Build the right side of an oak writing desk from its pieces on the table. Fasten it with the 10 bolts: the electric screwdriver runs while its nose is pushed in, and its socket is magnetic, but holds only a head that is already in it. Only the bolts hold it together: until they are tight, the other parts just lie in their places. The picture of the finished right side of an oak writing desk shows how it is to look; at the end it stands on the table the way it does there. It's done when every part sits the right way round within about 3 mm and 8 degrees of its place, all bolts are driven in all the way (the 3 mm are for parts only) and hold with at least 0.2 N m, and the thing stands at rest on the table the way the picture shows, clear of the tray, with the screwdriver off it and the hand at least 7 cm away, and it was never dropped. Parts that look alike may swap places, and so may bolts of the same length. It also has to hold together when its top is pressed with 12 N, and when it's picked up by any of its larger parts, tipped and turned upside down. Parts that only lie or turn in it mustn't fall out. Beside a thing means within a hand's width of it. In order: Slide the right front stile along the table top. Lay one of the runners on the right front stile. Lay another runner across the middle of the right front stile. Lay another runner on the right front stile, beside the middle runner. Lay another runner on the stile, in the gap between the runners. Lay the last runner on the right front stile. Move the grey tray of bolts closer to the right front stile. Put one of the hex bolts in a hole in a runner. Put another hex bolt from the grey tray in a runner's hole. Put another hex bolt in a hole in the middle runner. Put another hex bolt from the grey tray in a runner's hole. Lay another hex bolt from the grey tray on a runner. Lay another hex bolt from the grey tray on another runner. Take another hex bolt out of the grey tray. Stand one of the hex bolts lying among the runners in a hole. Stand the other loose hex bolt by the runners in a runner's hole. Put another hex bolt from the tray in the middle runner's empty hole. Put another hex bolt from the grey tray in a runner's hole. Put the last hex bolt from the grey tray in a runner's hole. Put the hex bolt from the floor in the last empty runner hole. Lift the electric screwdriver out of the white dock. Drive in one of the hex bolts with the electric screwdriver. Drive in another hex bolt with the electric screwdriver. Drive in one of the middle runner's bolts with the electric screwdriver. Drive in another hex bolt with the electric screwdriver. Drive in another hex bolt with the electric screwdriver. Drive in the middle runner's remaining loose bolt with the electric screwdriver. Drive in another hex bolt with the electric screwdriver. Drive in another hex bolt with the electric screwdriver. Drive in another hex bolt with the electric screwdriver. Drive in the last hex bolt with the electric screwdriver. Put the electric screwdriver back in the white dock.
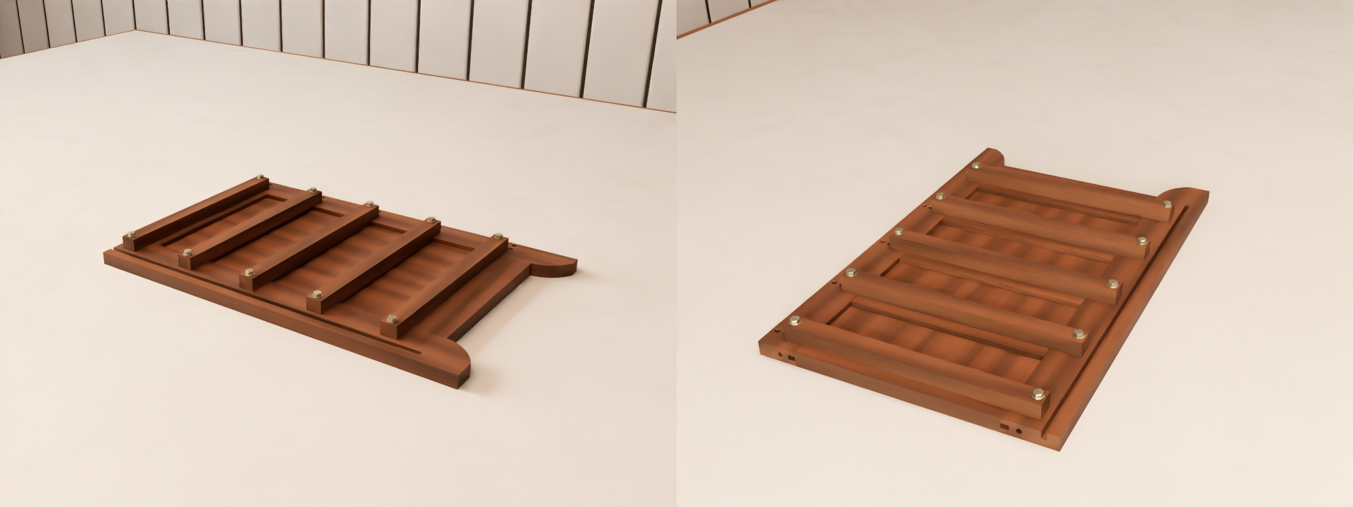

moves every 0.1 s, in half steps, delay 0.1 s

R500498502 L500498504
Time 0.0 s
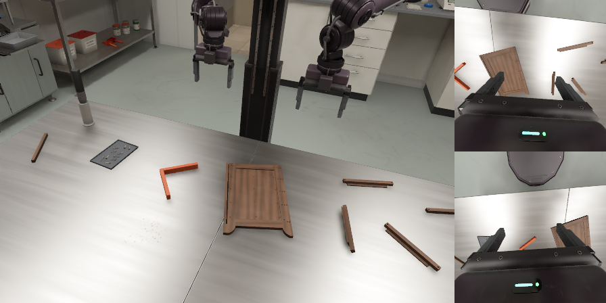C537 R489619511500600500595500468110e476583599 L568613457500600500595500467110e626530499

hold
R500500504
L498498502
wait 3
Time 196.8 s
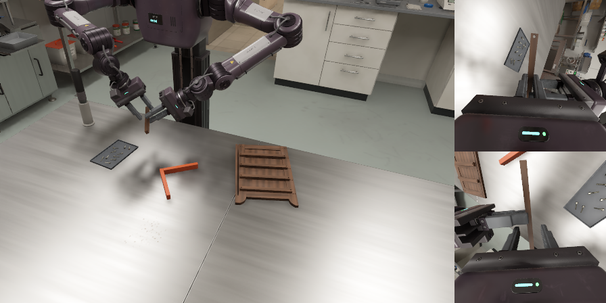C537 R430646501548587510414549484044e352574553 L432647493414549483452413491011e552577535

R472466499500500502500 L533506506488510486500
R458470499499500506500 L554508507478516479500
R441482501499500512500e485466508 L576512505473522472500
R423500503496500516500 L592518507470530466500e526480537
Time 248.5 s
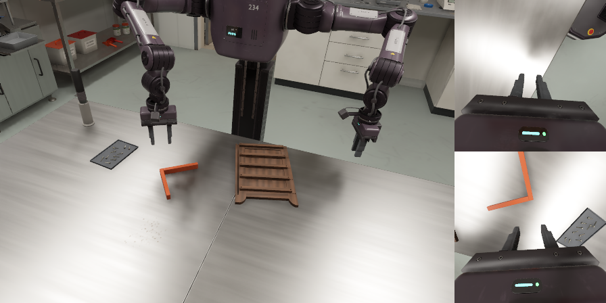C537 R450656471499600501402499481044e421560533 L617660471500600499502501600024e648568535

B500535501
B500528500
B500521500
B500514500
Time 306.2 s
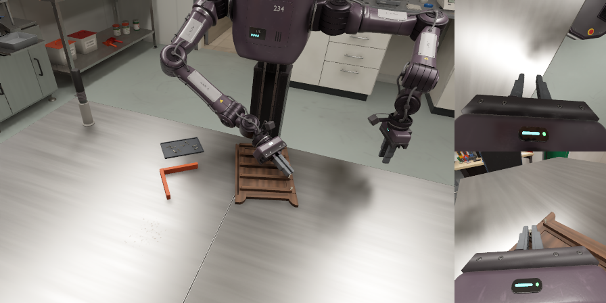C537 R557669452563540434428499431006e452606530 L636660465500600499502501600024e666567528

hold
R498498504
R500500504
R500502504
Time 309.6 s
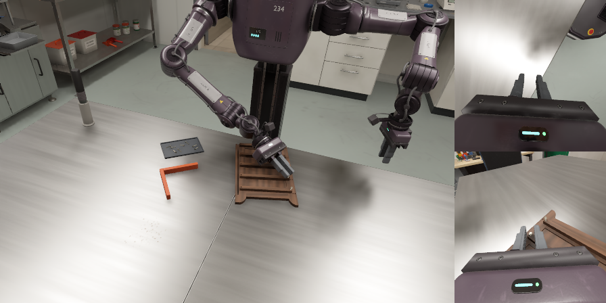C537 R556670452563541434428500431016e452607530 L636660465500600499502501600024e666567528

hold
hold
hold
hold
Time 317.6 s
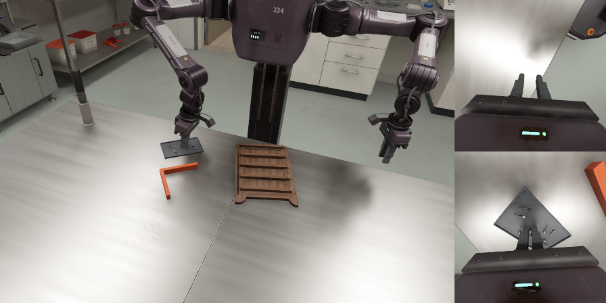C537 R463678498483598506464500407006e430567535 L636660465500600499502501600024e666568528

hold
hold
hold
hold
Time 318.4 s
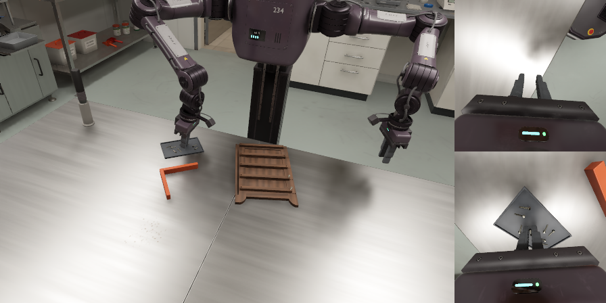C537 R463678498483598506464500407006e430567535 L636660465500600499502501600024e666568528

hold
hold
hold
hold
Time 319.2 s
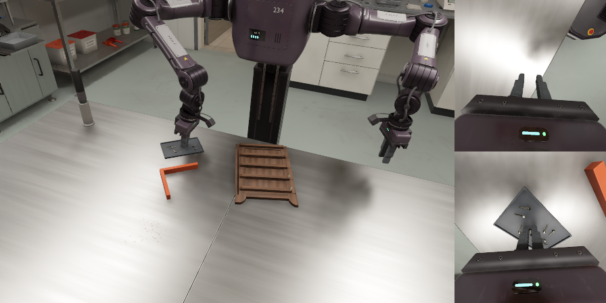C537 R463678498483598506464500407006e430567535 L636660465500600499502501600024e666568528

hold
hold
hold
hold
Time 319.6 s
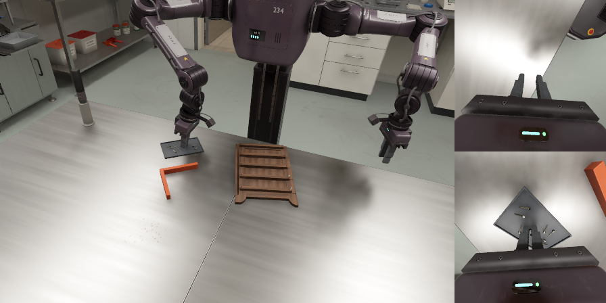C537 R463678498483598506464500407006e430567535 L636660465500600499502501600024e666568528

hold
hold
R498494502
R500486502
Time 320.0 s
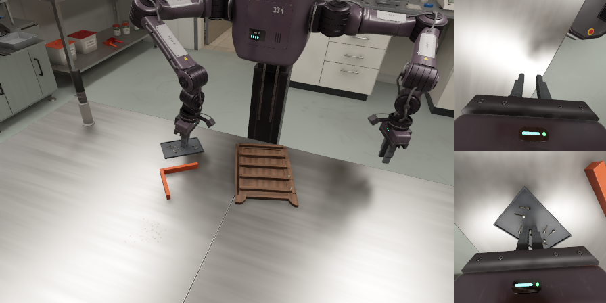C537 R463678498483598506464500407006e430567535 L636660465500600499502501600024e666568528

R510478499496502498500
R523474497493502493500
R543472493486506484500
R564474490479508477500
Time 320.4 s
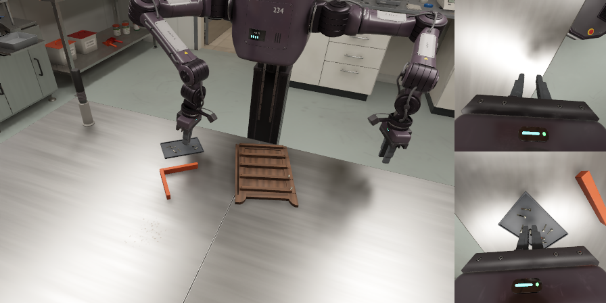C537 R466673497487599502463497407006e429565536 L636660465500600499502501600024e666568528

R585480484473512470500
R597486482470514464500
R601490480468514462500e483524526
R602490476469514460500 Le499494494
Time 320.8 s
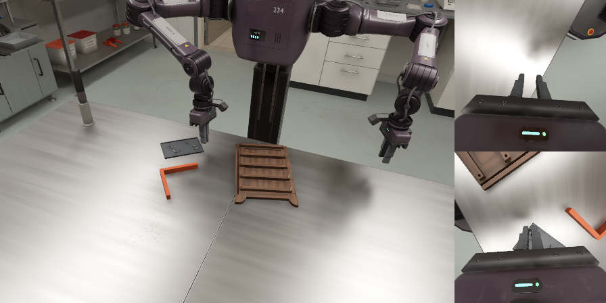C537 R485669493509598482453488413006e425567542 L636660465500600499502501600024e666568528

R604490477469512458500
R604488477469512458500
R603486481471512458500
R605482479471512456500
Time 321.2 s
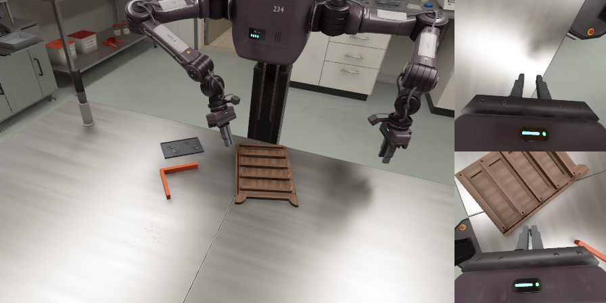C537 R509667487534585459441486421006e423575546 L636660465500600499502501600024e666567528

R605484481471510454500
R603488483473510454500
R591490483475508459500
R578492486478506463500
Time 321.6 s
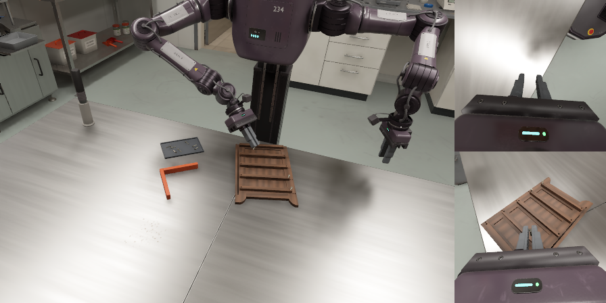C537 R532664483555560442431493428006e426590546 L636660465500600499502501600024e666568528

R560498491484506470500
R541502495487504478500
R522506499491502489500
R510506503497500496500
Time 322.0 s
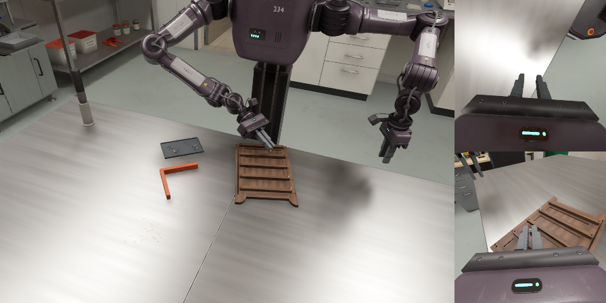C537 R544664480563542434428499431006e433603545 L636660465500600499502501600024e666568528

hold
hold
hold
hold
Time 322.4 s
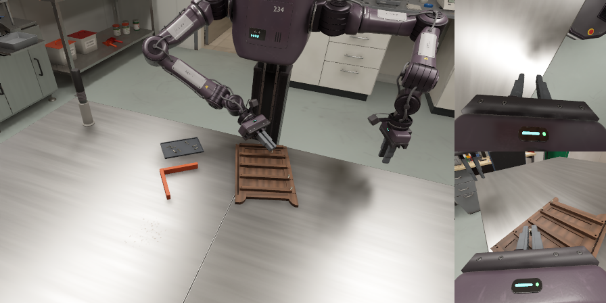C537 R545665480563540434428500431006e434604545 L636660465500600499502501600024e666568528

hold
hold
hold
hold
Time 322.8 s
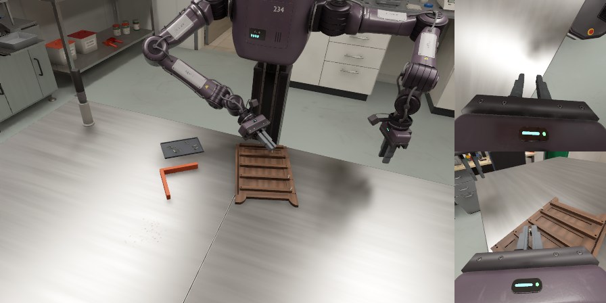C537 R545665480563540434428500431006e434604545 L636660465500600499502501600024e666568528

hold
hold
hold
hold
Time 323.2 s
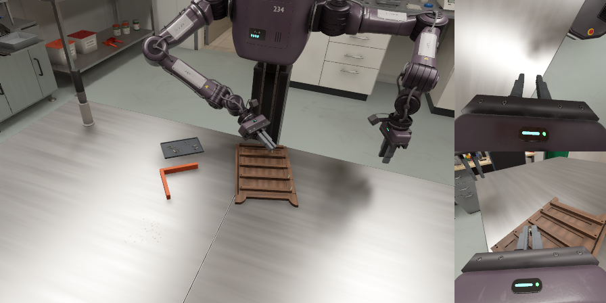C537 R545665480563540434428499431006e434604545 L636660465500600499502501600024e666568528

hold
hold
hold
hold
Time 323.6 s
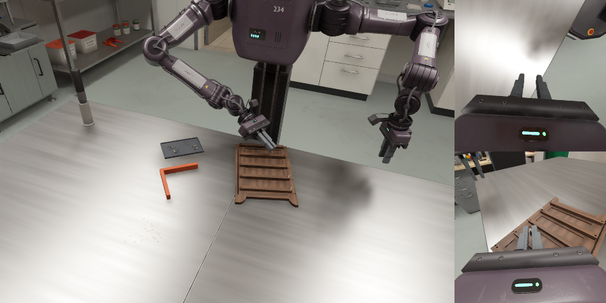C537 R545665480563540434428499431006e434604545 L636660465500600499502501600024e666568528

R500500500
R505500495
R514500488
R523502479e523504475
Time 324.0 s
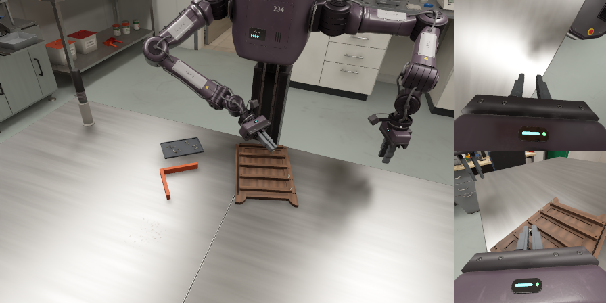C537 R545665479563540434428499431006e435605544 L636660465500600499502501600024e666568528

R528506473
R530506467
R532506468
R530504471
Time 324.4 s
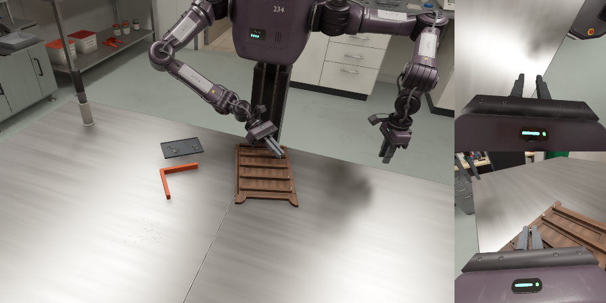C537 R552666472563540434428499431006e440606539 L636660465500600499502501600024e666568528

R523506481
R511508489
R504508497
R500506500
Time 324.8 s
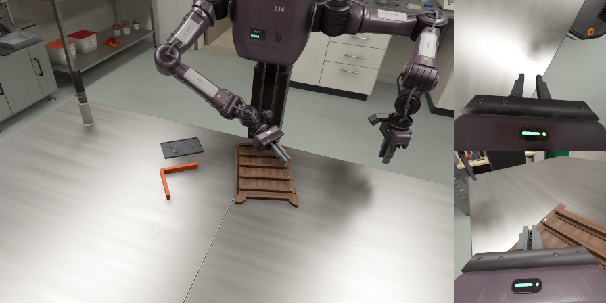C537 R556669468563540434428499431006e446608536 L636660465500600499502501600024e666567528

R500506502
R500504502
R500504502
R498502502
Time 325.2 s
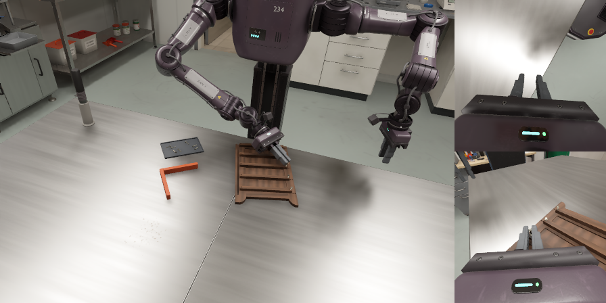C537 R556670468563540434428499431006e447609536 L636660465500600499502501600024e666567528

hold
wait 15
R500500502
hold
R500500502498500500514
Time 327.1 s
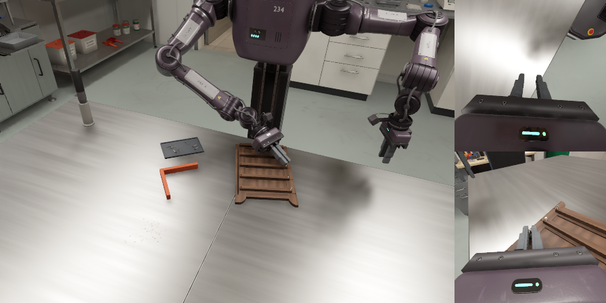C537 R556670468563540434428499431006e447609536 L636660465500600499502501600024e666567528

R500500502498500500510
hold
hold
hold
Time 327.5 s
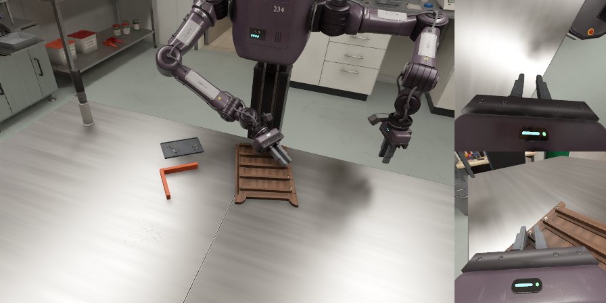C537 R556671468563540433428499431020e447610536 L636660465500600499502501600024e666567528

hold
hold
hold
hold
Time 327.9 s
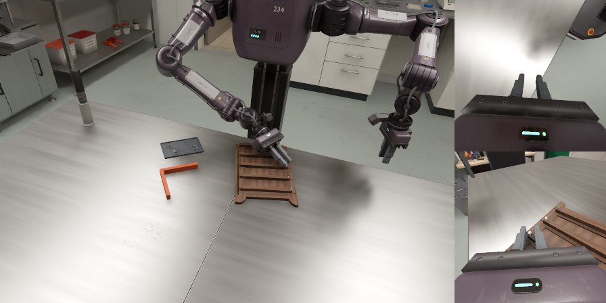C537 R557671468563540433428499431016e447610536 L636660465500600499502501600024e666568528

hold
hold
hold
hold
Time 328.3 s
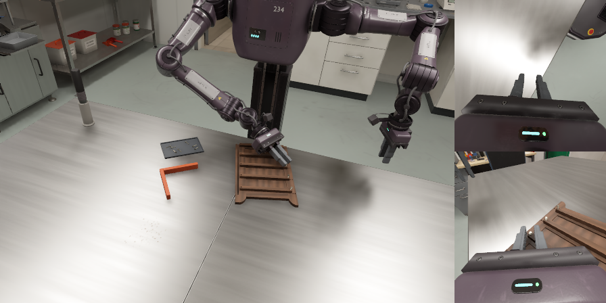C537 R557671468563540433428499431016e447610536 L636660465500600499502501600024e666568528

hold
hold
hold
hold
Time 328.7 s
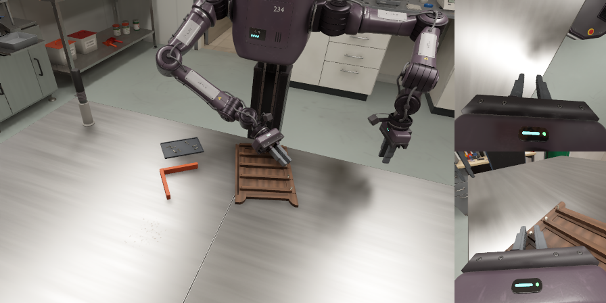C537 R557671468563540433428499431016e447610536 L636660465500600499502501600024e666568528

hold
hold
hold
hold
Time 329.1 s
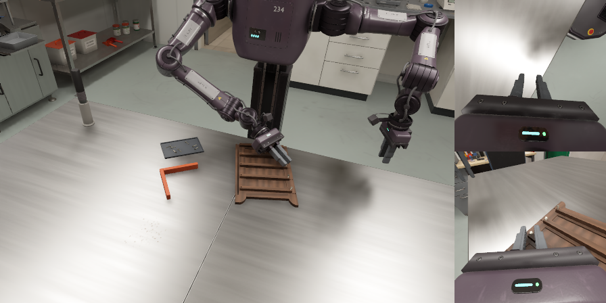C537 R557671468563540433428499431016e447610536 L636660465500600499502501600024e666568528

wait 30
R498498504
R495494505
R493486507
R491476511
R486468514504502497500
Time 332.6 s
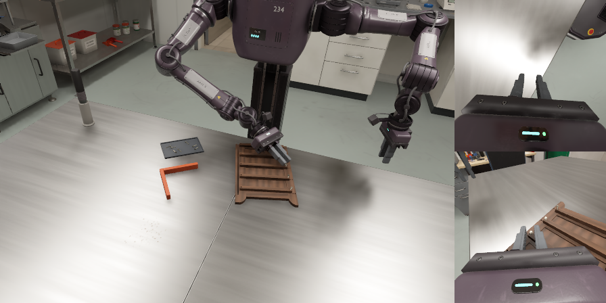C537 R556670468563540433428499431016e446609536 L636660465500600499502501600024e666568528

R476466515513506494500
R463472520524512487497
R449484522537520480507
R438494525549530476500e458478533
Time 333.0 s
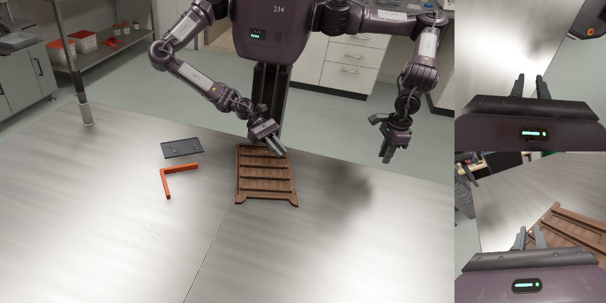C537 R551663472562543434424510435016e439605540 L636660465500600499502501600024e666567528

R430504526560536471500
R426508527564542470500
R424510527564546470500
R424508527562550471500
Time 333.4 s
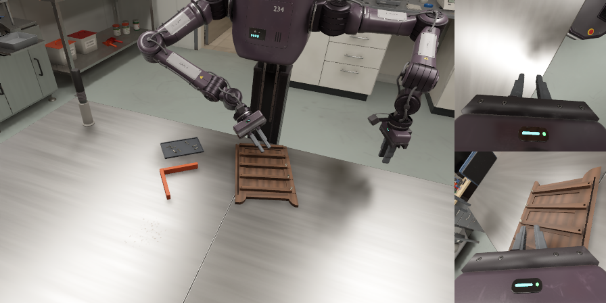C537 R536663477555558440417548470016e429601549 L636660465500600499502501600024e666567528

R422508529562554473500
R422508529560558475500
R422510531557560477500
R422510531557562479500e482476518
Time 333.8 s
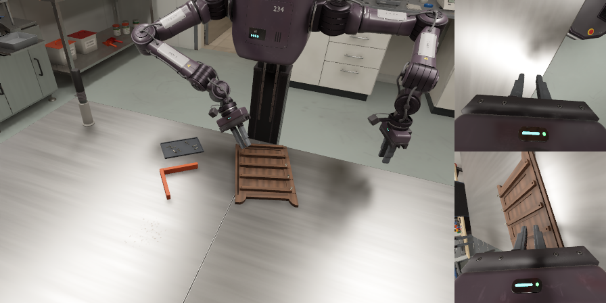C537 R518665483546573450430564530013e423597558 L636660465500600499502501600024e666567528

R420508530555564483500
R418508530552568484500
R418512530548570486500
R418512530546572490500
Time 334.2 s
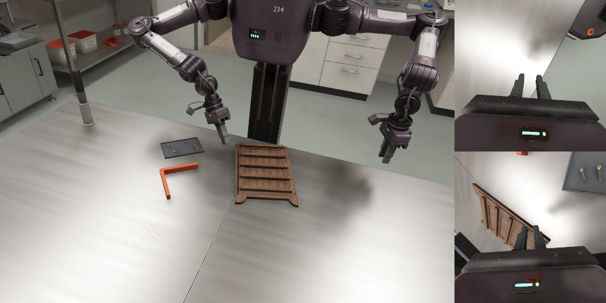C537 R501667489535586462467549581013e419593563 L636660465500600499502501600024e666568528

R419510532545574494500
R420508530541574495500
R422508527539576497500
R428508525534570500500e499488496
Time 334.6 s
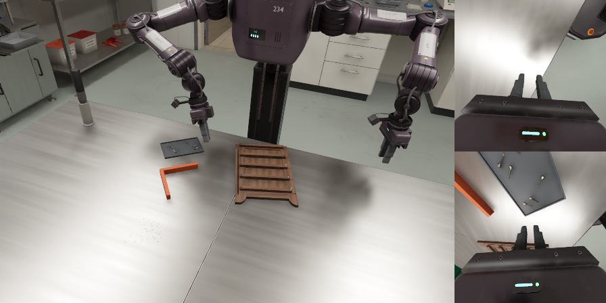C537 R483669496523594476521520596013e417590567 L636660465500600499502501600024e666568528

R441504521528560501500
R454504516520546502500
R470504512512530501500
R483502508506516501500
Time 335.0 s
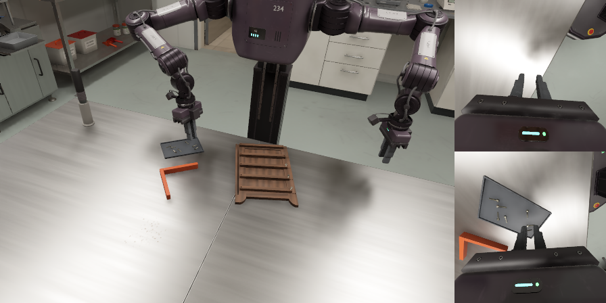C537 R469670500514598488562501579013e417588567 L636660465500600499502501600024e666567528

hold
hold
R500500502500500500500
hold
hold
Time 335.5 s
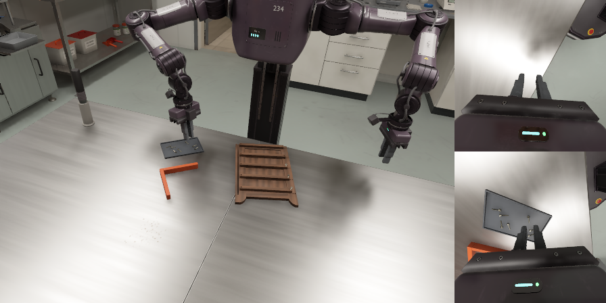C537 R467671501512599490568499574013e417588567 L636660465500600499502501600024e666567528

R500498502
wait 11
R498504504
R493510507
R487518510
R482526512
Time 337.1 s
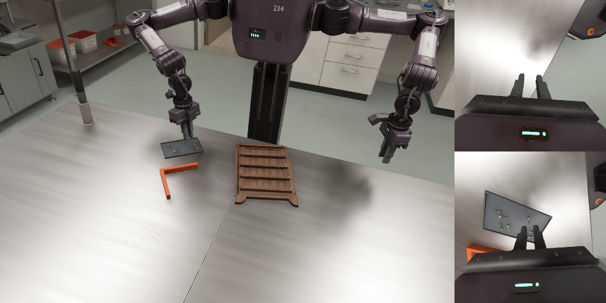C537 R467672501512599490567499574013e417588568 L636660465500600499502501600024e666567528

R486526512
R493520507
R496512503
R498508502
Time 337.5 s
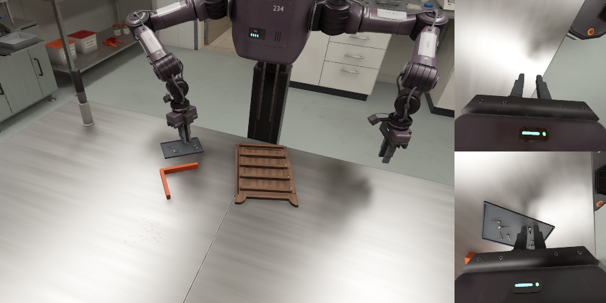C537 R464677503512599490567499574013e417589570 L636660465500600499502501600024e666567528

R500504502
R500504502500502500500
hold
R500502502500500500487
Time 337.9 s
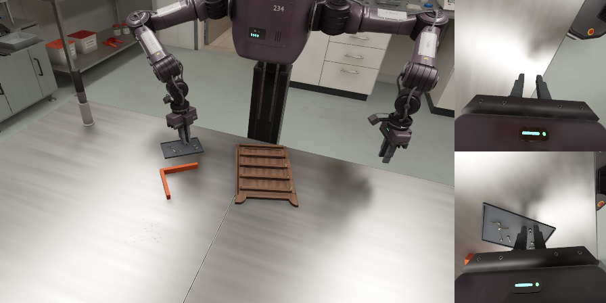C537 R464678503512599489568500573013e417590570 L636660465500600499502501600024e666567528

hold
hold
hold
hold
hold
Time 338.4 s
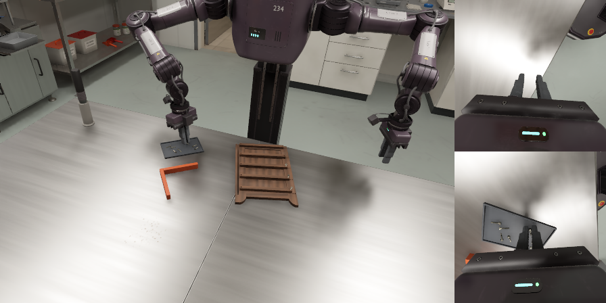C537 R464678503512599489568500573006e417590570 L636660465500600499502501600024e666567528

hold
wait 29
R501498504
R501492504
R502482498496494500500
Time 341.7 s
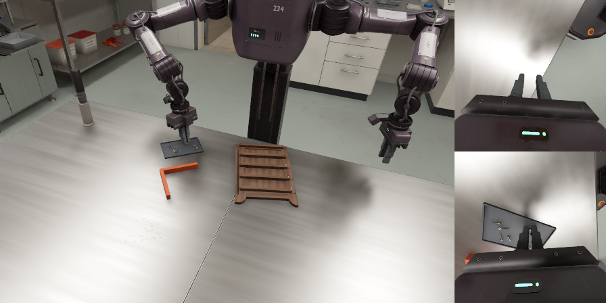C537 R464678503512599489568500573006e417590570 L636660465500600499502501600024e666567528

R507474491492486501500
R516470482486472502500
R526472473477458505500
R535478464467442508500
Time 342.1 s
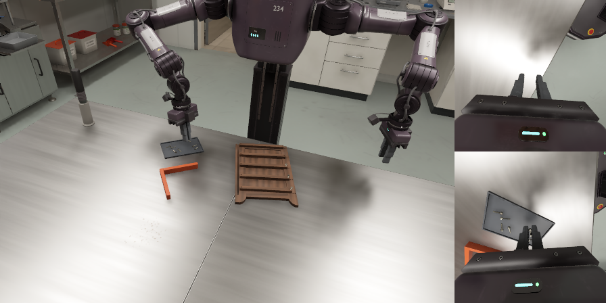C537 R466673501513598485559505581006e416588571 L636660465500600499502501600024e666567528

R544486455458430513500
R548490452454426516500e500502500
R551490448451424522500
R551488448450426526500
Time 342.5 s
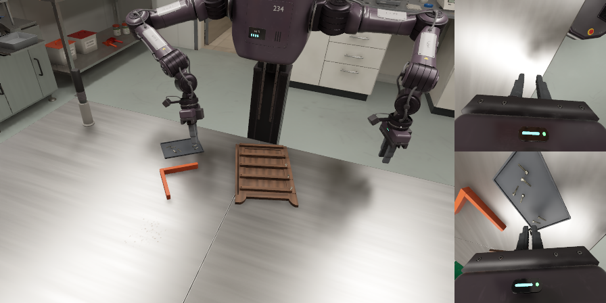C537 R475670491517592465512533594006e416588571 L636660465500600499502501600024e666567528

R551488448450430530500
R551488448447432536500
R549488450447436540500
R549488450446440544500e511516475
